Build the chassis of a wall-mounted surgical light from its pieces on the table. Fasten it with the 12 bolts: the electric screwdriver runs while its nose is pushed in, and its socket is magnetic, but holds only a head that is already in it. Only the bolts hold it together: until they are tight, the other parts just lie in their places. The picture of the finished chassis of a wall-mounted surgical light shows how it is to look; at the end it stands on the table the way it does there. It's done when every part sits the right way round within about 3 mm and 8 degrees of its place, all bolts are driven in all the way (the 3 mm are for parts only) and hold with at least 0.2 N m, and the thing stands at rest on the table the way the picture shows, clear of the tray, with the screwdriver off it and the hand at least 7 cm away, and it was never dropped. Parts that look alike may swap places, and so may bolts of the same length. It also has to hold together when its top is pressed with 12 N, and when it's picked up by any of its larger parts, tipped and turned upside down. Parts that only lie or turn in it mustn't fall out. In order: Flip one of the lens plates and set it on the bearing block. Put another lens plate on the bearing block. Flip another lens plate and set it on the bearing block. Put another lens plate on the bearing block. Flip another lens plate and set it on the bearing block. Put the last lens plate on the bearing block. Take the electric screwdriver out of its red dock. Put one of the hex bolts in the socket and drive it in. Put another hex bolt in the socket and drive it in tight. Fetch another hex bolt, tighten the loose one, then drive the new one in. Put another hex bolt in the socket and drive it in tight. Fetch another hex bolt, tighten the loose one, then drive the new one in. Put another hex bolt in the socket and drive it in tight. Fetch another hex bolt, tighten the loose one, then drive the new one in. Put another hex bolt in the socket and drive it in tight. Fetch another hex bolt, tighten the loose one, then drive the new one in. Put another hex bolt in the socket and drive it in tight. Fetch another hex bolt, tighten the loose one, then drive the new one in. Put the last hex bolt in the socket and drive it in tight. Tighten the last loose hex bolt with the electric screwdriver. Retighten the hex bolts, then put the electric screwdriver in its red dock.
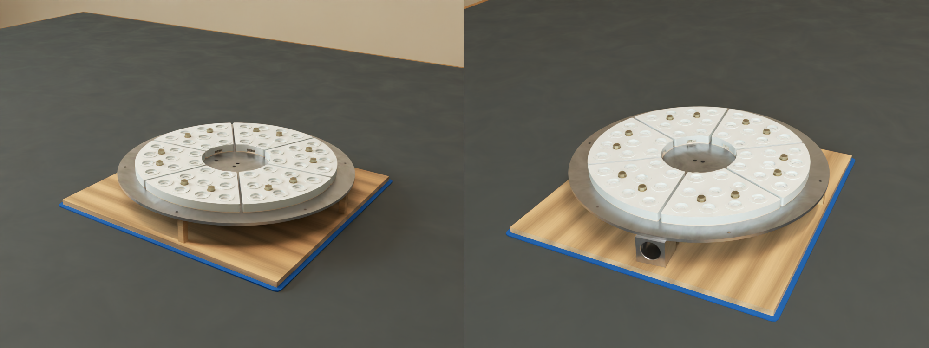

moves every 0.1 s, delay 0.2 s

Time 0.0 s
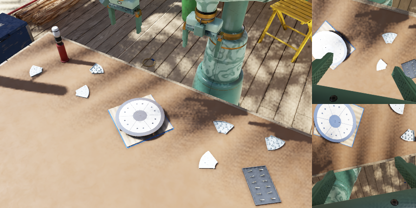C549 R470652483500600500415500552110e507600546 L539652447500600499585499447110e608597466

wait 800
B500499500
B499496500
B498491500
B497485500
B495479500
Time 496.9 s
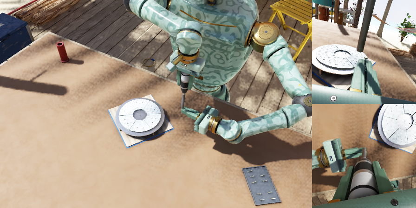C549 R526677427501600500414500551033e482624486 L526714431419508558559501581002e639692416

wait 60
R501499502
R501500504
R502501506
R502502508
R502503508
R502504506
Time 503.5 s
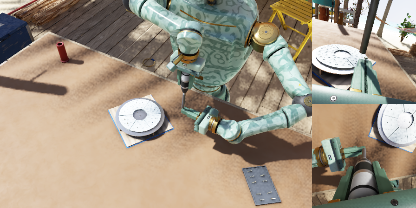C549 R527678429501600500414500551033e481624486 L526714431419508558559501581002e639692416

R502505503
R500506502
R500506501
R500506501
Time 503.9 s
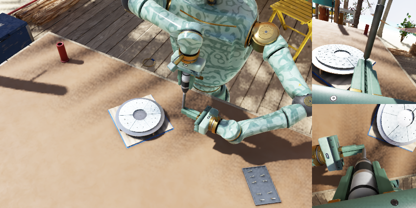C549 R527680431500600500414500551033e480624487 L526714431419508558559501581002e639692416

R500505501
hold
R500503501
hold
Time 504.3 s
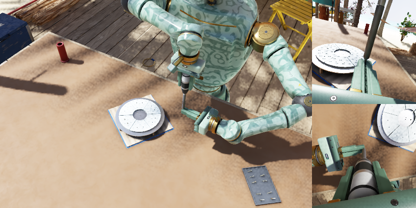C549 R527682431501600500414501551033e479625486 L526715431419509558559501581002e639692416

hold
hold
R500501501
R500499501
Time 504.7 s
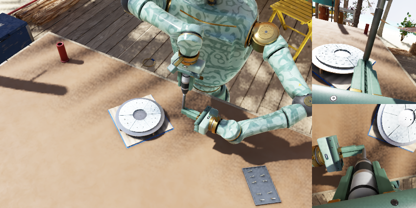C549 R527682431501600500414501551033e479625486 L526714431419508558559501581002e639692416

R500498501
hold
hold
R500500501
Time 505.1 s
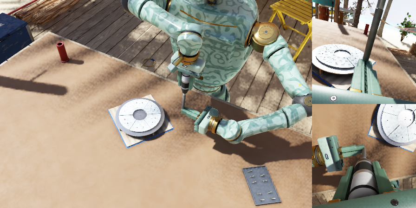C549 R527681431501600500414501551033e479625486 L526714431419508558559501581002e639692416

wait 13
L501499500500500500508
hold
hold
L502500500
L505499498
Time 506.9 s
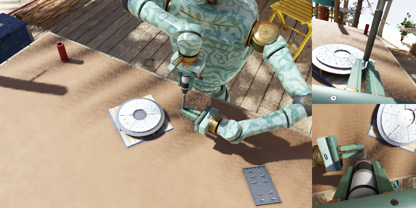C549 R527681431501600500414500551033e479625486 L526714431419508558559501581009e639692416

L510499493
L516499488499500498500
R497499500 L522501483498499495500
R492501499 L525503478498498492500
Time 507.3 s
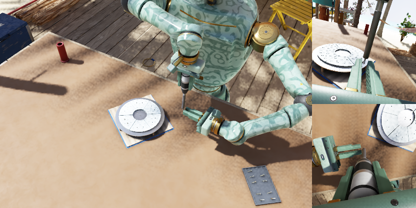C549 R527682431501600500414500551033e479625486 L529714429419508558559501581009e640691417

R482504497 L526506475497496488500
R471507495 L527507473496495484500
R462509493 L527508472495495482500
R455511492 L528508470494495482500e510477501
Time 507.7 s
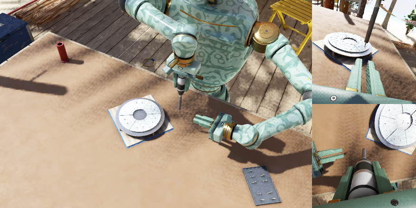C549 R522683430501600500414500551033e477626487 L540716419419522554555496584009e647685418

R451512491 L528508470495495482500
R450513492 L528508470495495482500
R454514493 L528508470495495482500
R460514494 L530508469494495481500
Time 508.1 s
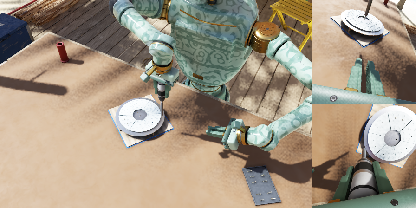C549 R502688426501600500414501551033e467631489 L551719406424546546546490588009e652676419

R471514496 L530507470494495481500
R482513497 L529507471495495482500
R491511499 L529507471494494483500
R497508500 L529508471493493483500
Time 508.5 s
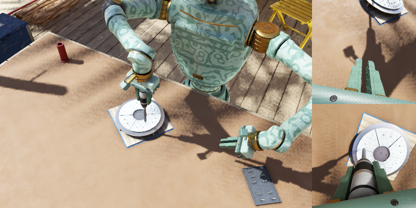C549 R487695424501600500414500551033e459638492 L563723393436568536536486592009e654671419

R500506501 L529507471492493483500e499489498
R501504500 L529506470492492484500
R500502500 L529506469492492484500
L530506470491492484500
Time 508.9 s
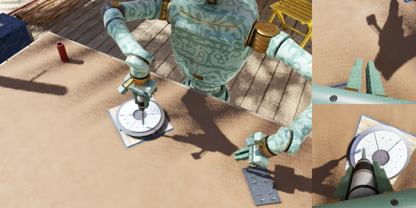C549 R486699424500600500414500551033e458641492 L575726380451584522524489597009e654667418

L530506470491492484500
L530505470491491484500
L530505470492491484500
L531505470491492484500
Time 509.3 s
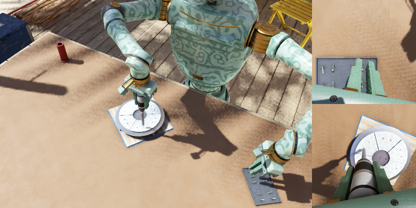C549 R486699424500600500414500551033e458642492 L587729366469595506509497600009e653665418

L529506471491492485500
L526507473492493486500e488496494
L521509478494494488500
L515510485495496491500
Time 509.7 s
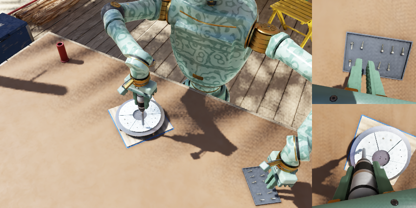C549 R486700424500600500414500551033e458642492 L599732354491599492497508600009e650663416

L509511492497498495500
L504509497498499498500
L501505500
L500502501
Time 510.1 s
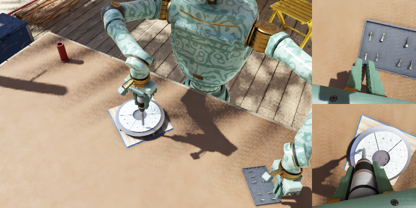C549 R486700424500600500414500551033e458642492 L605736347502599486493514599009e646663414

hold
hold
hold
hold
hold
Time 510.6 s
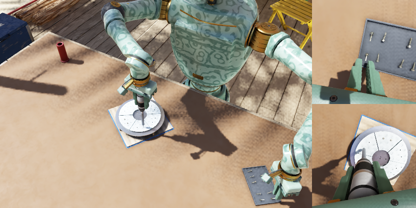C549 R486700424500600500414500551033e458641492 L605737347502599485493515599009e645664414

hold
hold
hold
hold
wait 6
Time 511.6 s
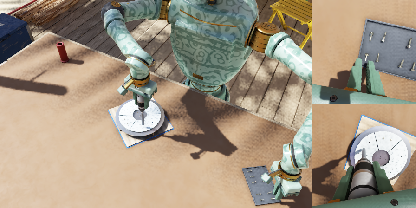C549 R486700424500600500414500551033e458641492 L605737347502599485493515599009e645664414

hold
hold
hold
hold
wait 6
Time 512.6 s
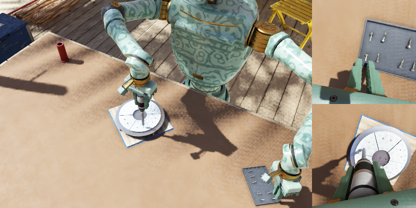C549 R486700424500600500414500551033e458641492 L605737347502599485493515599009e645664414

hold
hold
hold
hold
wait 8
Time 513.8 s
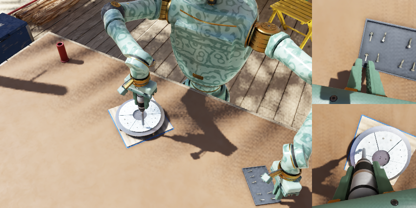C549 R486700424500600500414500551033e458641492 L605737347502599485493515599009e645664414

hold
hold
hold
hold
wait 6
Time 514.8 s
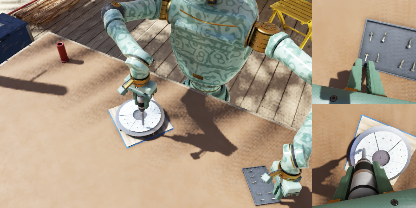C549 R486700424500600500414500551033e458641492 L605737347502599485493515599009e645664414

hold
hold
hold
hold
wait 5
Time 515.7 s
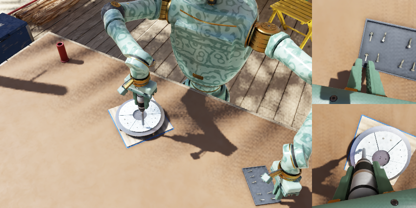C549 R486700424500600500414500551033e458641492 L605737347502599485493515599009e645664414

hold
hold
hold
hold
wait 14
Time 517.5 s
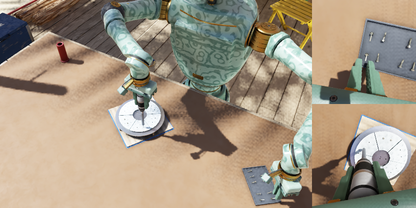C549 R486700424500600500414500551033e458641492 L605737347502599485493515599009e645664414

hold
hold
hold
hold
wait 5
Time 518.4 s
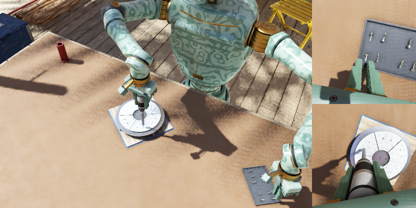C549 R486700424500600500414500551033e458641492 L605737347502599485493515599009e645664414

hold
hold
hold
hold
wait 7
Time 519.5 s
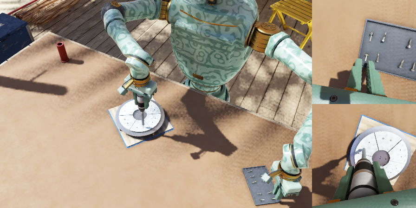C549 R486700424500600500414500551033e458641492 L605737347502599485493515599009e645664414

hold
hold
hold
hold
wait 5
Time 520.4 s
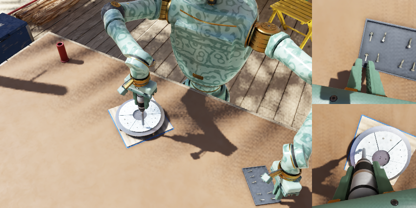C549 R486700424500600500414500551033e458641492 L605737347502599485493515599009e645664414

hold
hold
hold
hold
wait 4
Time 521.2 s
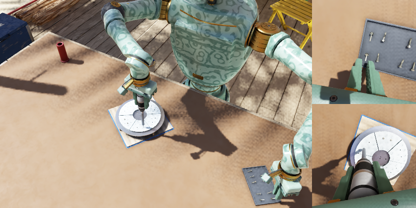C549 R486700424500600500414500551033e458641492 L605737347502599485493515599009e645664414

hold
hold
hold
hold
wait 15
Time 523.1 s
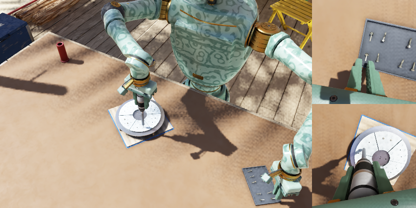C549 R486700424500600500414500551033e458641492 L605737347502599485493515599009e645664414

hold
hold
hold
hold
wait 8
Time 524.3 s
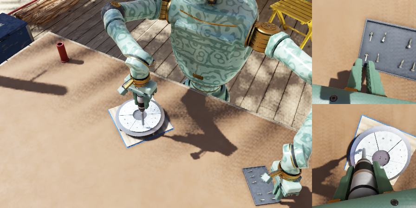C549 R486700424500600500414500551033e458641492 L605737347502599485493515599009e645664414

hold
hold
hold
hold
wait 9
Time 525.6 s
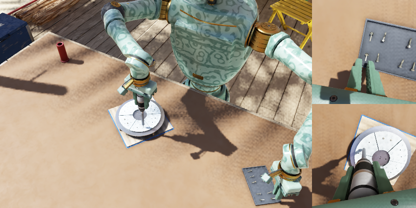C549 R486700424500600500414500551033e458641492 L605737347502599485493515599009e645664414

hold
hold
hold
hold
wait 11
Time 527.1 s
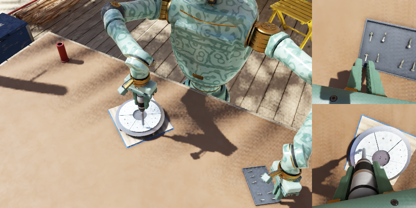C549 R486700424500600500414500551033e458641492 L605737347502599485493515599009e645664414

hold
hold
hold
hold
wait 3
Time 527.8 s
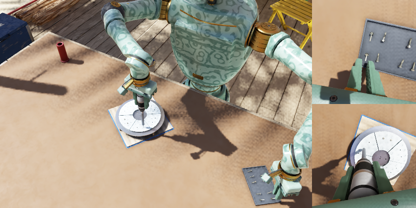C549 R486700424500600500414500551033e458641492 L605737347502599485493515599009e645664414

hold
hold
hold
hold
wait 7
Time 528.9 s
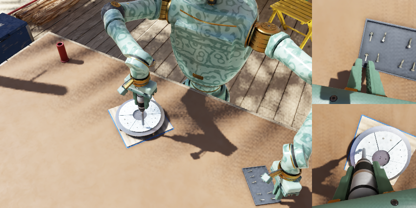C549 R486700424500600500414500551033e458641492 L605737347502599485493515599009e645664414

hold
hold
hold
hold
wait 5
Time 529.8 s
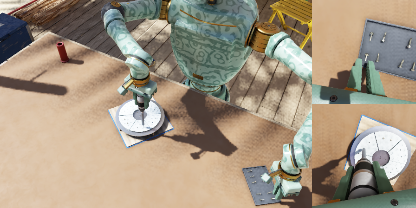C549 R486700424500600500414500551033e458641492 L605737347502599485493515599009e645664414

hold
hold
hold
hold
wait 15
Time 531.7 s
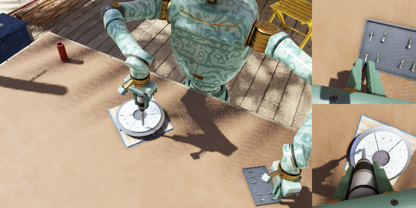C549 R486700424500600500414500551033e458641492 L605737347502599485493515599009e645664414

hold
hold
hold
hold
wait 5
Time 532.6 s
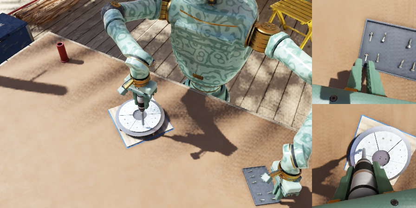C549 R486700424500600500414500551033e458641492 L605737347502599485493515599009e645664414

hold
hold
hold
hold
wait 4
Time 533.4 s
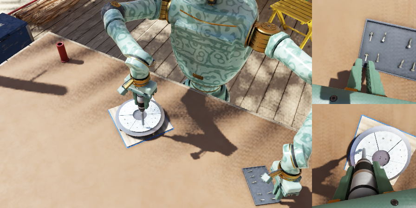C549 R486700424500600500414500551033e458641492 L605737347502599485493515599009e645664414

hold
hold
hold
hold
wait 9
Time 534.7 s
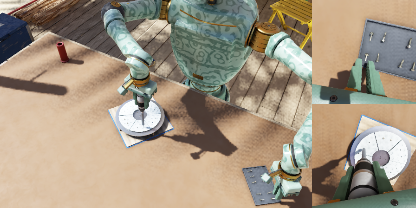C549 R486700424500600500414500551033e458641492 L605737347502599485493515599009e645664414

hold
hold
hold
hold
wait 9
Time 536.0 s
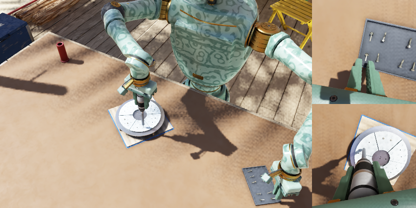C549 R486700424500600500414500551033e458641492 L605737347502599485493515599009e645664414

hold
hold
hold
hold
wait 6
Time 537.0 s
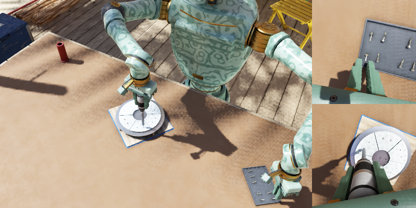C549 R486700424500600500414500551033e458641492 L605737347502599485493515599009e645664414

hold
hold
hold
hold
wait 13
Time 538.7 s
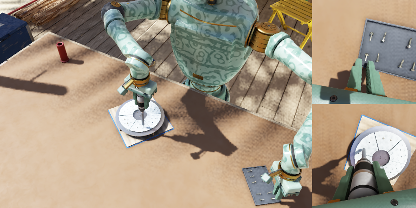C549 R486700424500600500414500551033e458641492 L605737347502599485493515599009e645664414

hold
hold
hold
hold
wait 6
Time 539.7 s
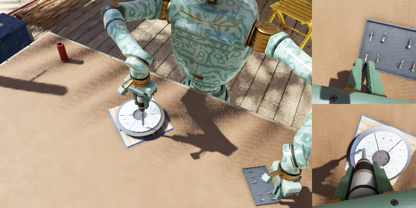C549 R486700424500600500414500551033e458641492 L605737347502599485493515599009e645664414

hold
hold
hold
hold
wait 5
